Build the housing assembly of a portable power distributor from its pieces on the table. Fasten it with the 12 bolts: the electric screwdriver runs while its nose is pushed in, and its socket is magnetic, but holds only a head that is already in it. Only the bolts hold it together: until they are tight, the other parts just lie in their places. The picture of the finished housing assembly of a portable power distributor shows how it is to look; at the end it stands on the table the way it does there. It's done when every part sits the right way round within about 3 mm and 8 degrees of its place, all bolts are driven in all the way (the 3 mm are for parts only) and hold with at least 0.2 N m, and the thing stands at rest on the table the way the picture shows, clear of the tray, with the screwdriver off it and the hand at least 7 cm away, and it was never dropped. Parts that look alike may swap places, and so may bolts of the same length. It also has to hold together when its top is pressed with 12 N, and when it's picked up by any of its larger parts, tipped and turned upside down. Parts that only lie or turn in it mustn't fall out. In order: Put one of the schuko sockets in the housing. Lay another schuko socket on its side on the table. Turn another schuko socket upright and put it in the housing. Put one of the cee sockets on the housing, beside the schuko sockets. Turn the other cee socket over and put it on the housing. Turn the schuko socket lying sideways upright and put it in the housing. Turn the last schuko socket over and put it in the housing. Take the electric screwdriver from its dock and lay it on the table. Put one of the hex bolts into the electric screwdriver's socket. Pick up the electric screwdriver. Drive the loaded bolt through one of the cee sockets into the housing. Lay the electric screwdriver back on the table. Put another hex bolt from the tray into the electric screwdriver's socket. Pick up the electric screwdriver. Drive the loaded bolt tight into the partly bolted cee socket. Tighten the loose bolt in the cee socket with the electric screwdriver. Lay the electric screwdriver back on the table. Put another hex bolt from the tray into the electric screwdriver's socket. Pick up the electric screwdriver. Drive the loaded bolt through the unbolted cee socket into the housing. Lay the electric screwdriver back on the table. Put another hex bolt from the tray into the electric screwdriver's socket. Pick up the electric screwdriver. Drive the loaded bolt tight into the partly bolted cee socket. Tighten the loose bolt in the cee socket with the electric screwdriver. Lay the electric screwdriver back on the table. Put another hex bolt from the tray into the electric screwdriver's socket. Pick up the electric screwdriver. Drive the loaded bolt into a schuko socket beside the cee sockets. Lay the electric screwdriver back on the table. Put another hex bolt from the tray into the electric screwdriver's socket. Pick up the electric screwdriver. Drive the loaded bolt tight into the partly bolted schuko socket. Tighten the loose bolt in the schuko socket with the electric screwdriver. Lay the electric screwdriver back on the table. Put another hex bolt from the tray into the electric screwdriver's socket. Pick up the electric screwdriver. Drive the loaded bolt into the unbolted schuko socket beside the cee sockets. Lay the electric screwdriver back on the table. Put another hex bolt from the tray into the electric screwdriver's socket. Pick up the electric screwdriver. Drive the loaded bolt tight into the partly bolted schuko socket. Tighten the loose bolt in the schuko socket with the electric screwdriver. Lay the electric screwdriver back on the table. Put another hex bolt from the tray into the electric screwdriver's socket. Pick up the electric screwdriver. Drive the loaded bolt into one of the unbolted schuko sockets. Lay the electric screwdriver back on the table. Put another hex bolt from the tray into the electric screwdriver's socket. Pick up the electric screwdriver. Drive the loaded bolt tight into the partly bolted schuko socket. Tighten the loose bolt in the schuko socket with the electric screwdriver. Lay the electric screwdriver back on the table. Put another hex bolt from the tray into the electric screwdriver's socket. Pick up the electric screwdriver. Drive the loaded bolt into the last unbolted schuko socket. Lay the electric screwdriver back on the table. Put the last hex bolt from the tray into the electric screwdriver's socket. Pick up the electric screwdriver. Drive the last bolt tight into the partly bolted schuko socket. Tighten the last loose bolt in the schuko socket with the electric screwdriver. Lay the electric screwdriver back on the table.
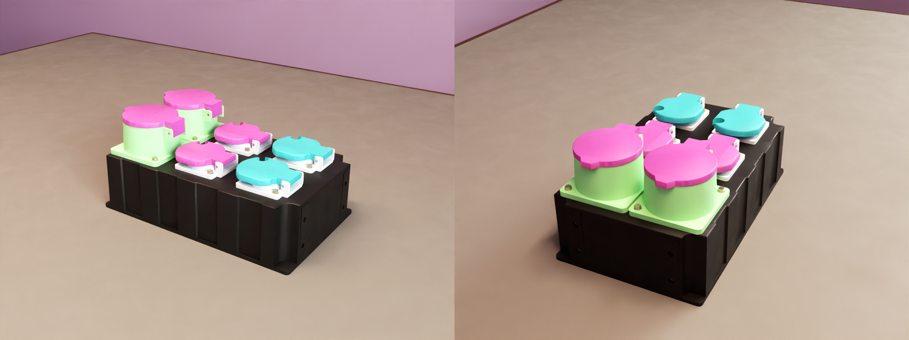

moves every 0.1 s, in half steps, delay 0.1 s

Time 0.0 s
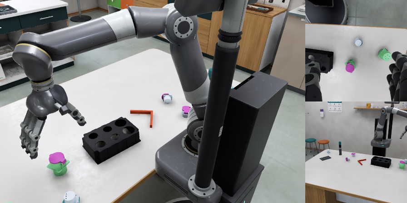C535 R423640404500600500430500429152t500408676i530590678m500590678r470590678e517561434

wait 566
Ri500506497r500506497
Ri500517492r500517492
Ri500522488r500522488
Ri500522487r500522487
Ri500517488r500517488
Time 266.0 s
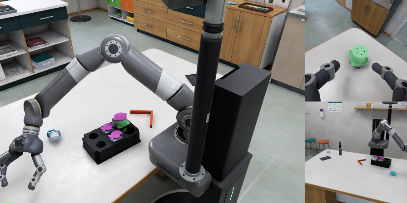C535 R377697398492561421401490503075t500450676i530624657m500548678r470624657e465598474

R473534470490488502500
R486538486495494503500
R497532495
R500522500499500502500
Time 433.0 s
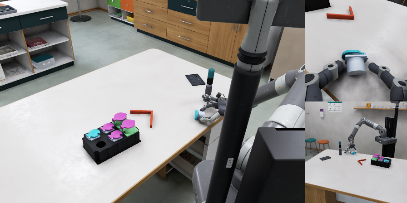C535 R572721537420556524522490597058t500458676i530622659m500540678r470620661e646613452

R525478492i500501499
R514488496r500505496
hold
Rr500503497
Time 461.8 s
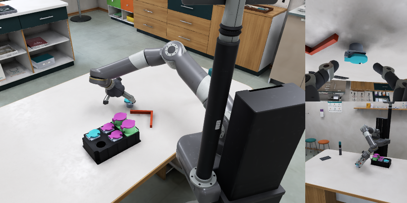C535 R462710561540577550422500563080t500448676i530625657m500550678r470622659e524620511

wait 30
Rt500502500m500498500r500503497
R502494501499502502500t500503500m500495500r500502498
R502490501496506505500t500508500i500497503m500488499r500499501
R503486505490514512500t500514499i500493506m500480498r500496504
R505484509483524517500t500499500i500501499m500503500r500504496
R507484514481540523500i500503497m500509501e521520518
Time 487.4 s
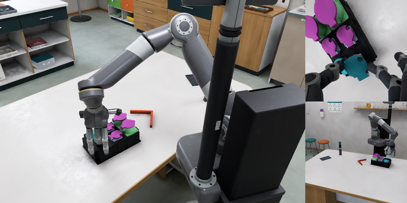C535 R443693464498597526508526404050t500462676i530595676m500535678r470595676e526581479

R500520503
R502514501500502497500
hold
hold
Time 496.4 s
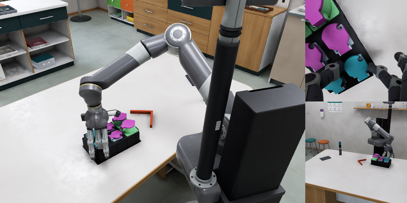C535 R443706466506600498507498400050t500462675i530595676m500535678r470595676e524596494

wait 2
Rt500508499m500487497
R500502500t500501500m500498500
Rt500499500m500501500
Rt500497500m500502500
R500498500t500496500m500503500
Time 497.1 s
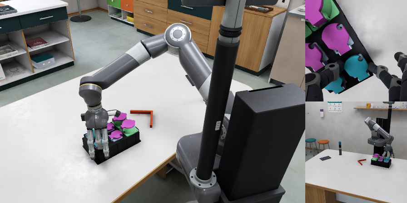C535 R442706466506600498507498400053t500461676i530595676m500537678r470595676e524596494

R500492500t500494500i500505497m500505500r500506498
R500478500i500516491r500517491
R500460503t500498501i500517491r500520489
R499450504i500521487m500501500r500516490e512482495
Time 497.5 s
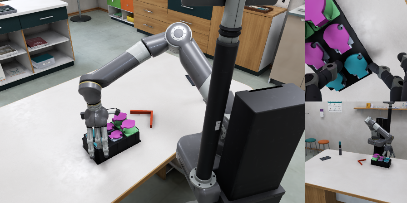C535 R442703466506600498507497400062t500456675i530604671m500541678r470605671e525595494

R499454502i500515489r500513490
R498468499i500510492r500506495
Ri500505495r500508493
R500496500r500508493
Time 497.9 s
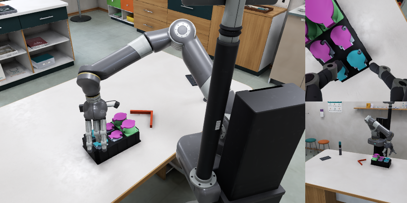C535 R442694467505600498507497400063t500456676i530622659m500542678r470618663e528591493

Ri500502498r500505496
Rr500503497
Rr500501499
hold
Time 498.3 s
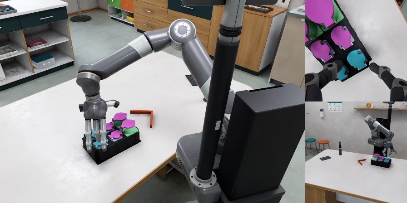C535 R442694467506600498507497400063t500456676i530625656m500542678r470625657e528591493

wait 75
R500494500
R501488498
R501490498
hold
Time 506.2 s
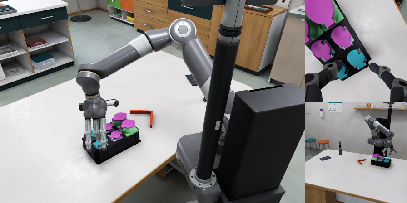C535 R442693467506600498507497400063t500456676i530625656m500542678r470625657e528590492

hold
hold
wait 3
R498500499 B500500504
R496500492500498500500 B499500510
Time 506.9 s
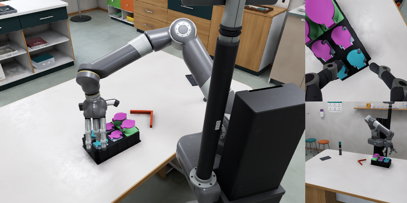C535 R442693467506600498507497400063t500456676i530625656m500542678r470625657e528590492

R494500482500496500500 B498500516
R494498476500496500500 B498500521
R494498476500496500500 B498500527
R494500476500494500500 B497500533
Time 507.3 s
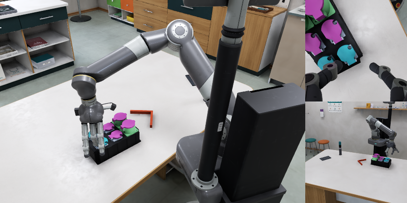C535 R439692455506600498515497401063t500456676i530625656m500542678r470625657e521590486

R493500474500494500500 B496500538
R496500473500496500500 B496500543
R496500476500496500500 B496500549
R498500477500494500500 B495500553
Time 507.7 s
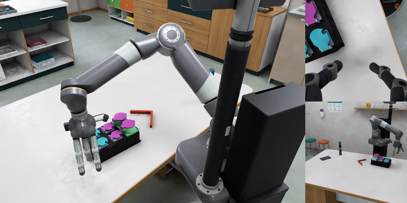C535 R435692434506600499529497404063t500456676i530625656m500542678r470625657e514591478

R499500476 B494500557
R502500478500496500500 B494500562
R501500480500496500500 B494500566
R503500481500496500500 B494500569
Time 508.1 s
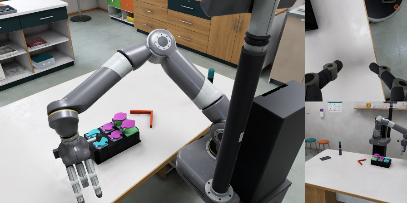C535 R436693402507600500548497412063t500456676i530625656m500542678r470625657e504591461

R504498483 B493499573
R503498484500496500500e495506496 B493499576
R504498485 B493499577
R503500490 B493499579
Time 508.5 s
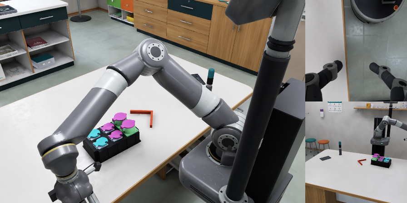C535 R445692365507600502568497427063t500456676i530625656m500542678r470625657e496592439

R504500493499498502500 B492499581
R505500491 B492499584
R505498494500498500500 B492499584
R504498495 B492499584
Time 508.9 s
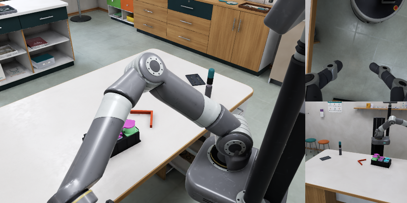C535 R465693329506600503585497447063t500456676i530625656m500542678r470625657e494592415

R501500498 B492499584
B493499584
B493499583
B492499582
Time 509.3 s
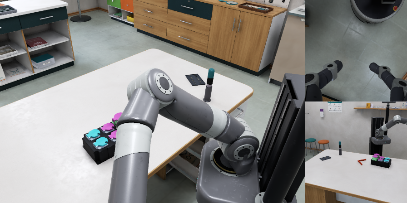C535 R494693300505600505596497471063t500456676i530625656m500542678r470625657e500592390

R497498503 B492499581
R496498505 B493499579
R493500505499502502500 B493499576
R491500505 B493499573
